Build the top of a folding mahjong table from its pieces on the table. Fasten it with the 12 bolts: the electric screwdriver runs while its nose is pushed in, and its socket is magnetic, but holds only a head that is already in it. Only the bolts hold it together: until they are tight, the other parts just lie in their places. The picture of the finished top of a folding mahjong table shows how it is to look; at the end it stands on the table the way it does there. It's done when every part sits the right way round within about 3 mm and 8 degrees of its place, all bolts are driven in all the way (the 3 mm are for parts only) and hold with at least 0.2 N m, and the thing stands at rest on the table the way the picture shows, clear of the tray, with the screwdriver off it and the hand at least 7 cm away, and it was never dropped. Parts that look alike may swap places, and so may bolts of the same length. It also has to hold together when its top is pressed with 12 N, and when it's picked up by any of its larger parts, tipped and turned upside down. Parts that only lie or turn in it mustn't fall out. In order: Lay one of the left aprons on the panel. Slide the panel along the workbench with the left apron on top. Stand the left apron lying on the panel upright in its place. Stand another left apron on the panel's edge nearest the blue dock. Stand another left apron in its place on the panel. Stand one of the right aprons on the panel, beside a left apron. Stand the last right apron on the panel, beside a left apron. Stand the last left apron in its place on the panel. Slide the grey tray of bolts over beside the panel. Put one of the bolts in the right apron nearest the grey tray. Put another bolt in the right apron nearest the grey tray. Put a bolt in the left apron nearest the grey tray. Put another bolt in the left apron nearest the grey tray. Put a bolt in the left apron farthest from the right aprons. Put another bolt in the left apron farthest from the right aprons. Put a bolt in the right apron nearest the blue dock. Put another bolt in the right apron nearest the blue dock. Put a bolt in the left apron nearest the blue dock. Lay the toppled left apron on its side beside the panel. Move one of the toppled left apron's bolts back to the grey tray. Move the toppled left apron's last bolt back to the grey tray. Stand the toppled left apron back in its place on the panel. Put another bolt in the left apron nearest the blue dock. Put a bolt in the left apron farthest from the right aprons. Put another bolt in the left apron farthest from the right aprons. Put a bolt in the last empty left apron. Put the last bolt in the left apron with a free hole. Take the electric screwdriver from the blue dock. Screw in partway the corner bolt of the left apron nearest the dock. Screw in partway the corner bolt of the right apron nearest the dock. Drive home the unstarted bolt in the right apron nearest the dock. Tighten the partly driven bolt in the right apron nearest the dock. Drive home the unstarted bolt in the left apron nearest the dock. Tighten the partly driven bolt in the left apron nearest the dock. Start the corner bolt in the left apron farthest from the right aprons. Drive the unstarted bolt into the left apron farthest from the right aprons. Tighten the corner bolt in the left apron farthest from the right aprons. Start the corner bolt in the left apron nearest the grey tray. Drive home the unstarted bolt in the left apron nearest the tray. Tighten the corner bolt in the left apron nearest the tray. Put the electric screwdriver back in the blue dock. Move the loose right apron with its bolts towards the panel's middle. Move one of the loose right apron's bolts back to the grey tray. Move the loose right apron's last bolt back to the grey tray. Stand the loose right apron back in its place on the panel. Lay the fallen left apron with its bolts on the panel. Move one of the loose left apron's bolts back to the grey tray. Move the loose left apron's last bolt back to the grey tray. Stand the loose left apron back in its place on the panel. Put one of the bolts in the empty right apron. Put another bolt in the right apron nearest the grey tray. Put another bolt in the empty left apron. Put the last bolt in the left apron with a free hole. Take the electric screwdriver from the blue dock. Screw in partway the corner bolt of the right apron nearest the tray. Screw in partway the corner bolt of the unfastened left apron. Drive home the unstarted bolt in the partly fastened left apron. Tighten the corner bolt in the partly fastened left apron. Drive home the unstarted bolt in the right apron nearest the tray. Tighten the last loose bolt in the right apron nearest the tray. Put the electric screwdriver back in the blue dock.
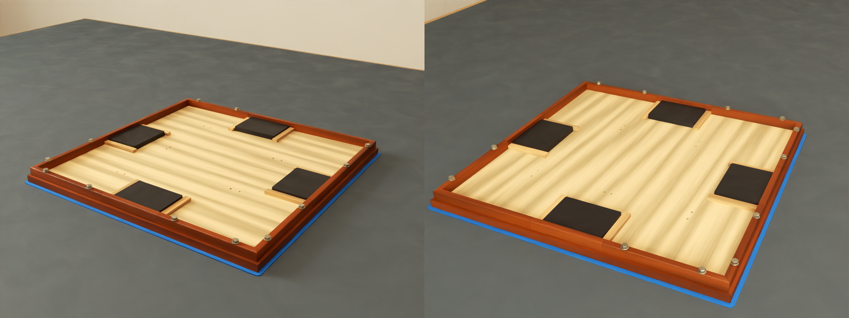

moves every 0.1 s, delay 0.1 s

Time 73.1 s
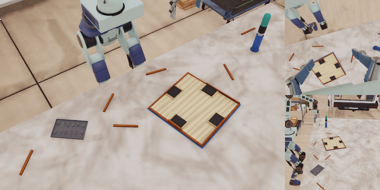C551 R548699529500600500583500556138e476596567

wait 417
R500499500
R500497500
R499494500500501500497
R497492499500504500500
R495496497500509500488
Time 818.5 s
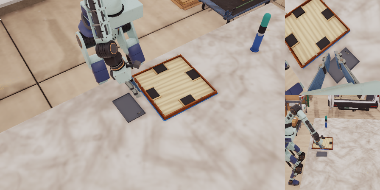C551 R493758457549587504520493402020e441629507

R499508469505474475500
R498509474505478480500
R500510478505480483500
R499514482506483485500
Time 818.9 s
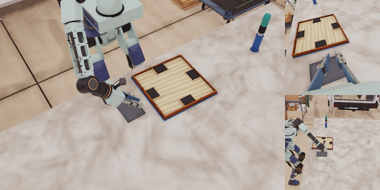C551 R493761445567567531551489414023e432660492

R500517486506487489500
R500515492503492493500
R501510498501497497500
hold
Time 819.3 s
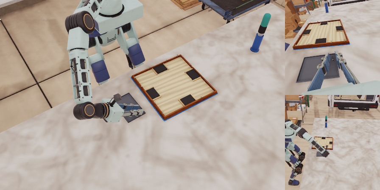C551 R492767441570557544560487421023e437683487

R501502500
hold
hold
hold
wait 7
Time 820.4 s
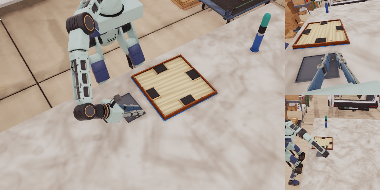C551 R492767441570557544560487421023e437683487

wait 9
R500500500500500500493
R500501500500499500500
R499503501500497500489
R499505501500497500500
R499507501500497500500
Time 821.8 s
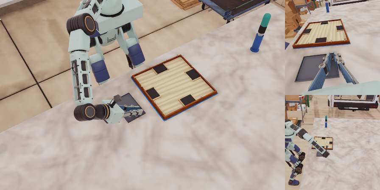C551 R492768442569557545562487422010e438685486

R499506500
R500504500
R500502500
hold
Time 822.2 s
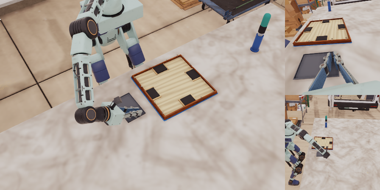C551 R492770442568557547564487424011e439688486

hold
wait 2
R500501500500500500496
hold
hold
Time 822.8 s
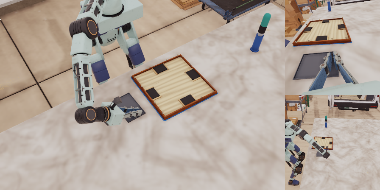C551 R492770442568557547564487424007e439688486

hold
hold
R500501500500500501497
hold
hold
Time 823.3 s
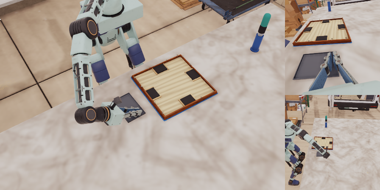C551 R492770442568557547563487424006e439688486

hold
R499501501
R499501502
R498501502
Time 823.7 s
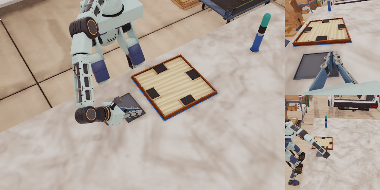C551 R492770442567557547563487424006e439688486

R497501503
R497501504
R497501504
R498501502500500500507
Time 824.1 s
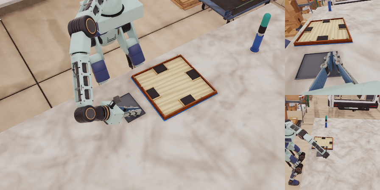C551 R491770443567557547563487424006e438686486

R498501501
hold
hold
hold
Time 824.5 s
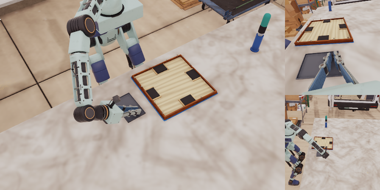C551 R491770444568557547563487424013e437686486

R500499500
R501497499502500501507
R502495498504500503500
R503494498506500505511
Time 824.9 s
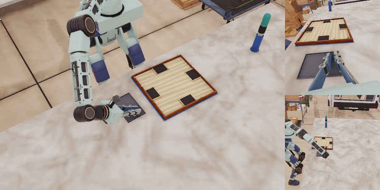C551 R491769443567557548564490423017e439686486

R502494498506500505500
R502496498505500504500
hold
hold
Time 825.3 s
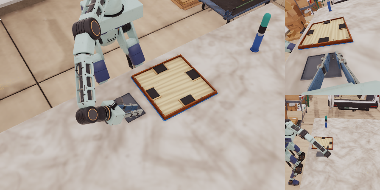C551 R492767442563557552564500423024e443690485

hold
hold
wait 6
R500500500500500500493
R500501500500498500500
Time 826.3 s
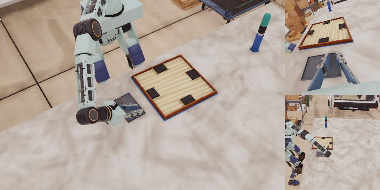C551 R491767442563557552564500423024e443690485

R500504501500497500487
R500507502500496500500
R500507502500496500500
R500507502500496500500
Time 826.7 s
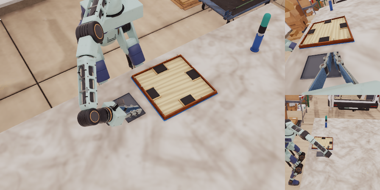C551 R491769443561557555567500426010e446696485

R500505501
R500503500
hold
hold
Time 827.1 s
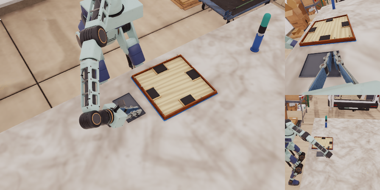C551 R491771443559557557569500428010e448699486

hold
hold
R500501500500501500495
R500501500500501500495
R500501500500500500495
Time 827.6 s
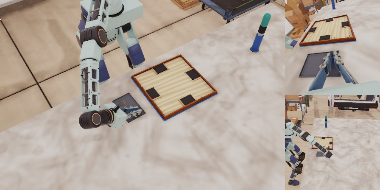C551 R491771443560557556569500428010e448699486

hold
hold
hold
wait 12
R500499500
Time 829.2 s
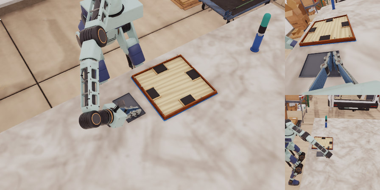C551 R491771443560557556569499428006e448699486

R500496500
R501491500500501501500
R501486502499502502500
R501485505497505503500
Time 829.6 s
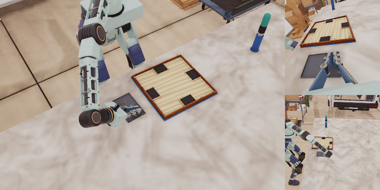C551 R492767444559558555568500427006e445691485

R500487509495507505500
R500488511494509507500
R501489514493511510500
R501491519492514513500
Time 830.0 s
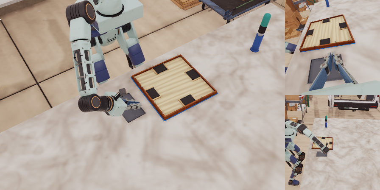C551 R492763447560567544559500419006e439670488

R501491523492517514500
R501492527492520518500
R502493532492523522500
R503493536494525525500
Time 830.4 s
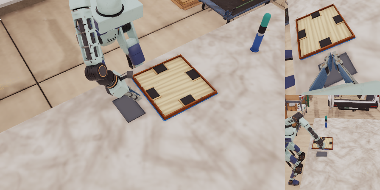C551 R492759457550584519535500406006e439639500

R501494537496526527500e556448544
R501496533498524525500
R501498530500522523500
R501498528502520521500
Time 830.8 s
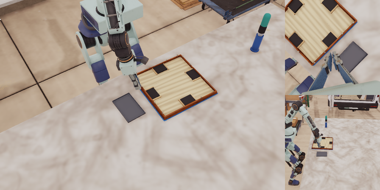C551 R492757474516599499494500400006e467615522

R502499529505520521500
R501499530507522522500
R501501532508523523500
R501502534510524524500e549520507
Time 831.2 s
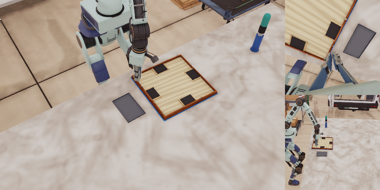C551 R493756485490599505466501406006e485614530

R501506533512523523500
R501510527512519518500
R501513519509514512500
R500514511505508506500
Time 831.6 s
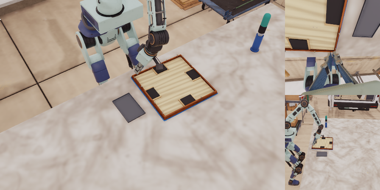C551 R493760498466590528437500423006e505626530

R500513505502503503500
R500510501
R500505500
hold
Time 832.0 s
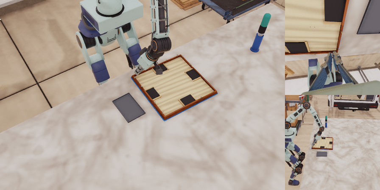C551 R493764500464588531435499424006e508630528

hold
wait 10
R500501500
R500503500
R501503500
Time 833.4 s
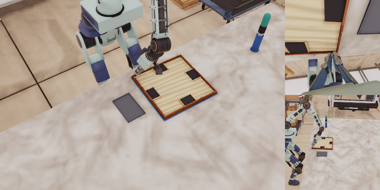C551 R493764500464588531435500424006e507630528

hold
hold
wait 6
R500501500
R500502499
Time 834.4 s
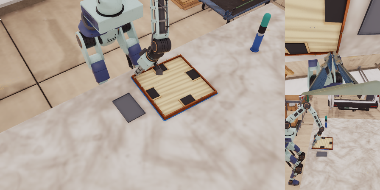C551 R493765500464588531435500424006e508630527

hold
R500502500
hold
R500502500
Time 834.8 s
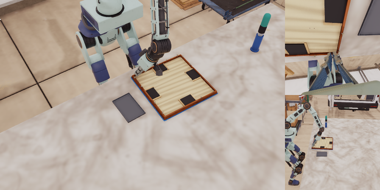C551 R493765500464588531435500424006e508631527

R500502500
R500502500
R500503500
R500504500
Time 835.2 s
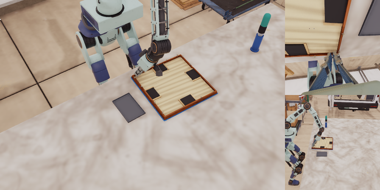C551 R493766500464588531435500424006e508632527

R500503499
hold
hold
hold
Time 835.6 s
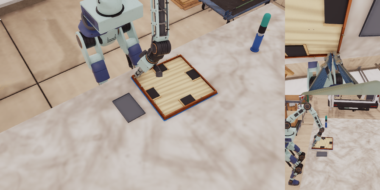C551 R493767499464588531435500424006e509632526

hold
hold
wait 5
R501500500
hold
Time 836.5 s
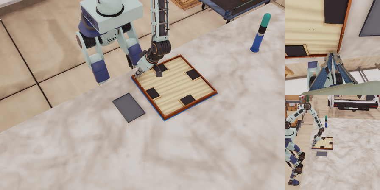C551 R493767499464588531435500424006e509632526

hold
hold
hold
hold
hold
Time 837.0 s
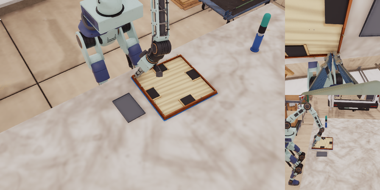C551 R493767499464588531435500424006e509632526

hold
hold
hold
R500500501500500500503
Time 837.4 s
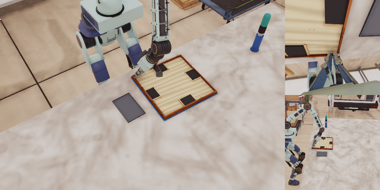C551 R493767499464588531435500424006e509632526

hold
hold
hold
hold
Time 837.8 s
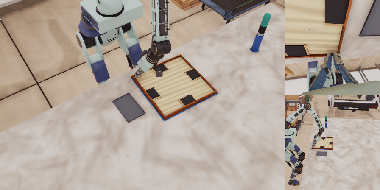C551 R493767500464588531435500424009e509632526

hold
hold
hold
hold
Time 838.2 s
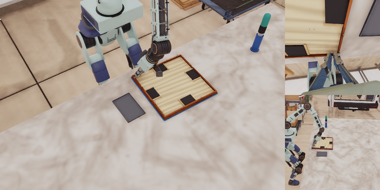C551 R493767500464588531435500424009e509632526

hold
hold
hold
hold
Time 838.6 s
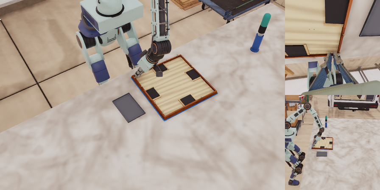C551 R493767500464588531435500424009e509632526

hold
hold
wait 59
R500499500
R500496499
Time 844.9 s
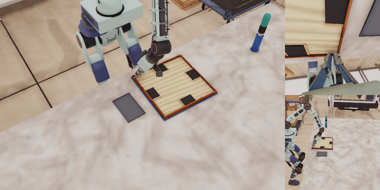C551 R493767500464588531435500424009e509632526

R501492500500500500505
R503486501500498499500
R508480502500494499504
R517475503499488499500
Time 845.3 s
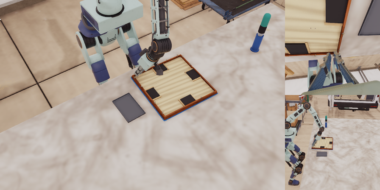C551 R494763500464589530436500423014e507628530

R526473504498482498503
R534473506498475497500
R540474507499471496505
R543476508499469495500
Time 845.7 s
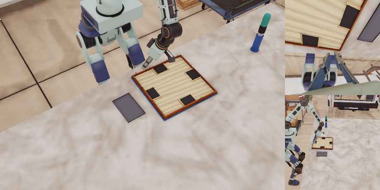C551 R507751502461591515463500407020e507620543

R544477507499468495504
R545478507500467495500
R546480507501467494503e492490514
R547482508501467494500
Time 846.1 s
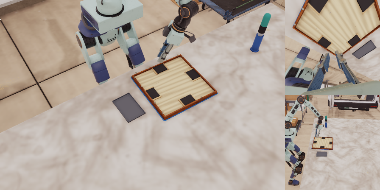C551 R526741505465594496511500401028e504614552

R546485508501468494503
R543489508502470495500
R537492507503474496500
R526495505502482497500
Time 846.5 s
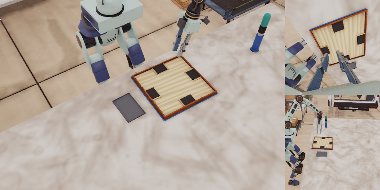C551 R545735509477596485555500417032e503612555

R516498503501489498500
hold
R501501500500499499505
hold
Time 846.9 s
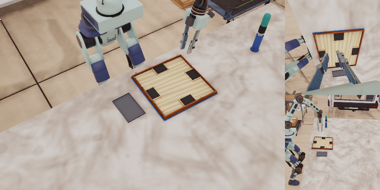C551 R551734510481597484567500425032e503613555

hold
hold
R500500500500500500504
R500500500500500500504
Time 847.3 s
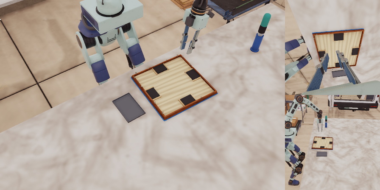C551 R551734510482597483567500425034e503612555

hold
R500500500500500501496
hold
R500500500500500500500
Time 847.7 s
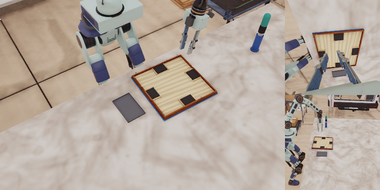C551 R551734510481597483567500425033e503613555

hold
B500501500
B500505500
B500510500
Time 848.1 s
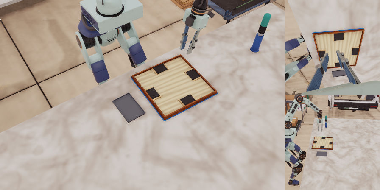C551 R551734510482597483567500425034e503613555

R501500500 B500516500
B500520500
B500525500
B500528500
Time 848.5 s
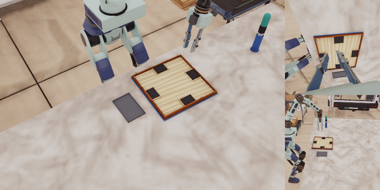C551 R558734514482597484567500425034e510613560

B500532500
B500534500
B500536500
B500537500
